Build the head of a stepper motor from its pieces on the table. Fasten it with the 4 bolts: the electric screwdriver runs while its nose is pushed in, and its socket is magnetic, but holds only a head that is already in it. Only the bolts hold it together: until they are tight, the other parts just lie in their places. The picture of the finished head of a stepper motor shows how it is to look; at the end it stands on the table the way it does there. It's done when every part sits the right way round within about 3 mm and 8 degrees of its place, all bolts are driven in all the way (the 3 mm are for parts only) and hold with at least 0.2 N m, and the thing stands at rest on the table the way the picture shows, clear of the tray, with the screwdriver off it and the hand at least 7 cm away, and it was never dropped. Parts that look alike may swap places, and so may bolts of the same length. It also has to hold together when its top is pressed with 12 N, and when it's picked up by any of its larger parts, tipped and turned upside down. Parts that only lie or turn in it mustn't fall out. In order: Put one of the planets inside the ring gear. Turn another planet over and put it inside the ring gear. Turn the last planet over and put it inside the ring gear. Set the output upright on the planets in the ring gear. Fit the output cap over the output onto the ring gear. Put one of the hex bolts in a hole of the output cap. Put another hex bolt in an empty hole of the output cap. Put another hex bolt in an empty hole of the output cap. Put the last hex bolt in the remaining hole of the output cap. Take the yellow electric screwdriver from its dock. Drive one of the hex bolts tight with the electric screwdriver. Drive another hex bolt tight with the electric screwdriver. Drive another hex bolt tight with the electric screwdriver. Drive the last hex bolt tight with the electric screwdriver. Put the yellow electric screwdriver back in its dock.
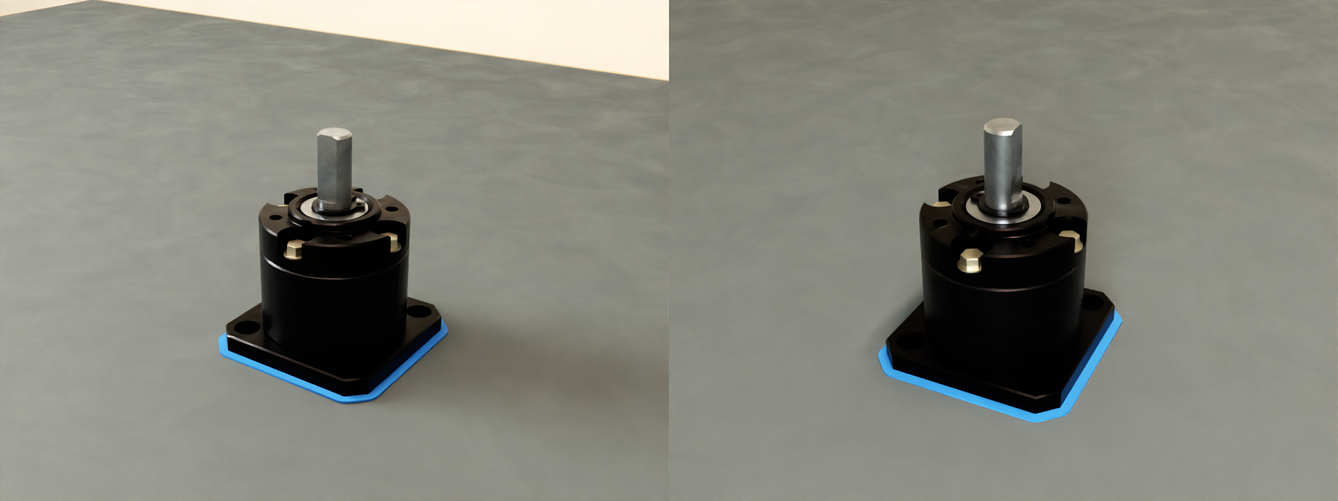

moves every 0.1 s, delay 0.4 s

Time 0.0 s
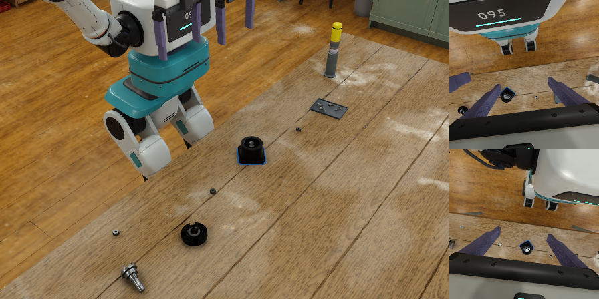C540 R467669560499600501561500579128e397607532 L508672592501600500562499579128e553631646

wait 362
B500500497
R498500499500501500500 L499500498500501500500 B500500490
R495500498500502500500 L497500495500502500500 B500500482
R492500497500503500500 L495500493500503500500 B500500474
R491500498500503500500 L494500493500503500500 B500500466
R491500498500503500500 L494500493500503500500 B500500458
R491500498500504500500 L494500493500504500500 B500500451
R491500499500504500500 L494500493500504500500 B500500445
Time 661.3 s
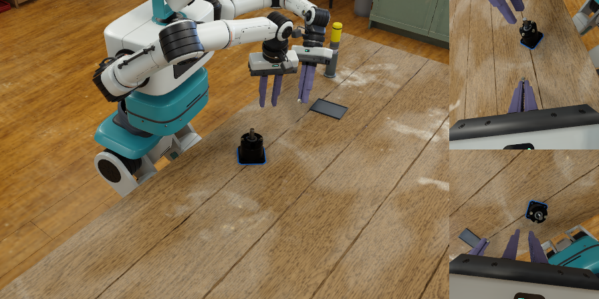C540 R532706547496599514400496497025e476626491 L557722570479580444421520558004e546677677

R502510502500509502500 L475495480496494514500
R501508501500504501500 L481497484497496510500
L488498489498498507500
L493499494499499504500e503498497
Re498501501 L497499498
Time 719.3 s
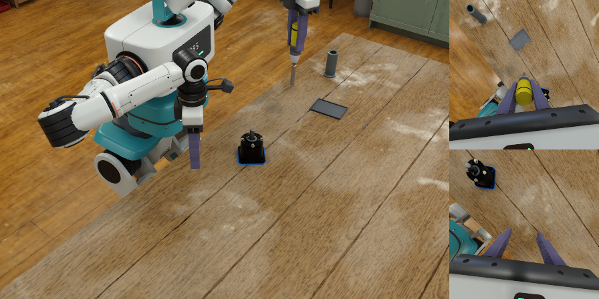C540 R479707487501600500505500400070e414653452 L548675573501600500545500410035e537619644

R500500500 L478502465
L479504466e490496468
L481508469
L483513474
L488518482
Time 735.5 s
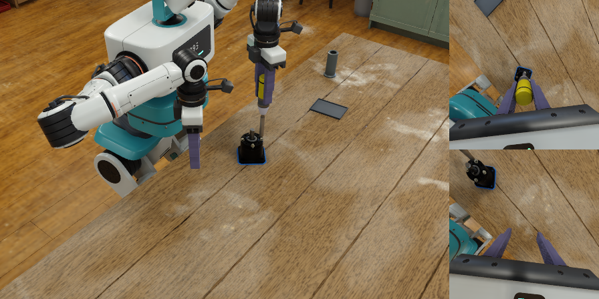C540 R479707487501600500505500400070e414654452 L525694536500600499544499410035e534619610

hold
L499499500
hold
hold
hold
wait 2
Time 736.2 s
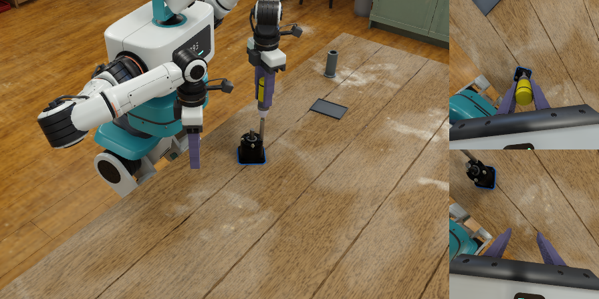C540 R479707487501600500505500400070e414654452 L525696535500600499544499410035e534619609

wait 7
L500501500
L500504500
L500506500
L500507500
L500507500
L500507500
L500507500
L500506500
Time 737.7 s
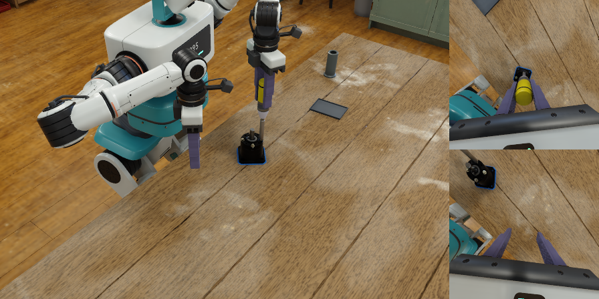C540 R479707487501600500505500400070e414654452 L525697535500600499544499410035e534620609

L500505500
L500506500
L500507500
L500507500
L500508500
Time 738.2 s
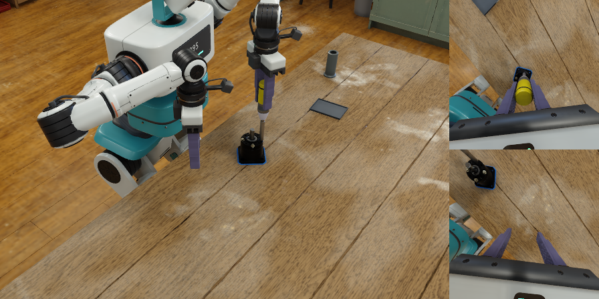C540 R479707487501600500505500400070e414654452 L525698535500600500544499410035e534620609

hold
hold
hold
L500508500
hold
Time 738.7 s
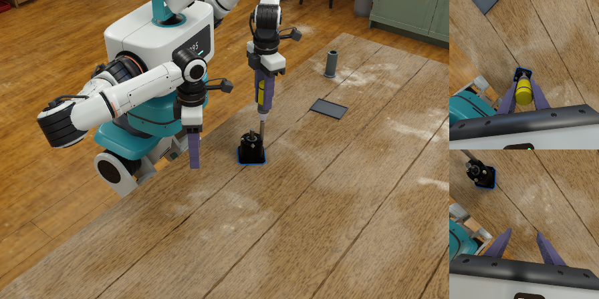C540 R479707487501600500505500400070e414654452 L525699535500600500545499410035e534620609

hold
hold
L500508500
hold
L500508500
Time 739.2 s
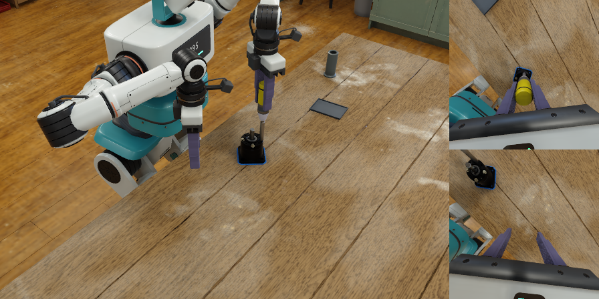C540 R479707487501600500505500400070e414654452 L525699535500600500545499410035e535620609

L500508500
hold
L500508500
hold
L500508500
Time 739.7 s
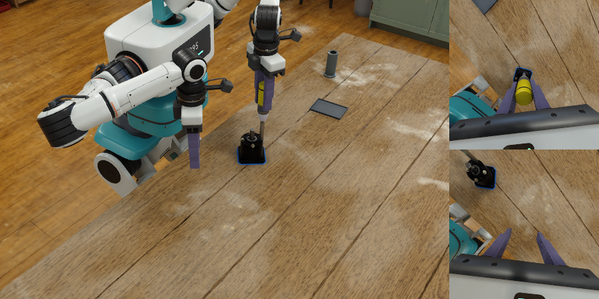C540 R479707487501600500505500400070e414654452 L525699535500600500545499410035e535620609

L500508500
L500508500
L500508500
L500508500
L500508500
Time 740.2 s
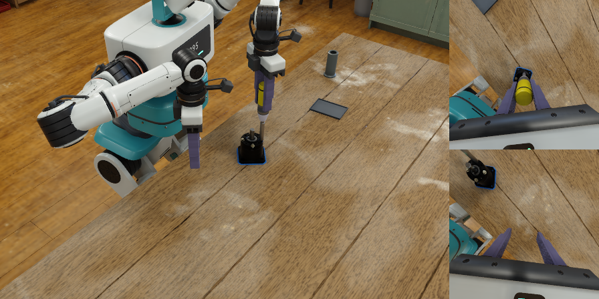C540 R479707487501600500505500400070e414654452 L525700535500600500545499410035e535620609

L500508500
L500508500
L500508500
hold
L500509500
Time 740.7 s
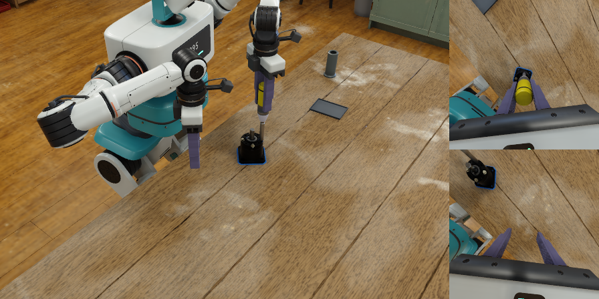C540 R479707487501600500505500400070e414654452 L525700535500600500544499410035e535620609

hold
L500508500
hold
hold
hold
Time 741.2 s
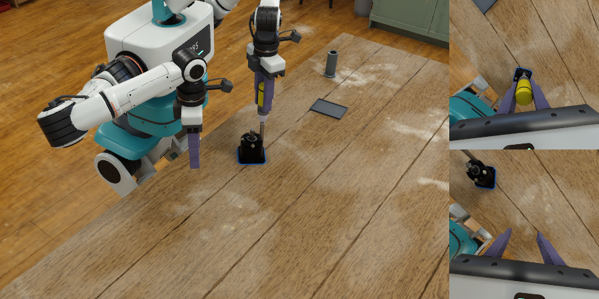C540 R479707487501600500505500400070e414654452 L525700535500600500545500410035e535620608

hold
Le524525501
hold
hold
hold
